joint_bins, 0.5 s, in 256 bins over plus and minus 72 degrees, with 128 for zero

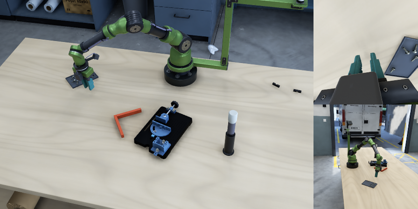R joints 39 46 -33 86 3 72 -77, 222 -414 52, -8 6 -99, -34 -94 -3, 23. Camera 1487 334 1287, -68 -22 -70, -26 97 -5

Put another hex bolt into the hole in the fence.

152 147 123 97 128 148 136 63
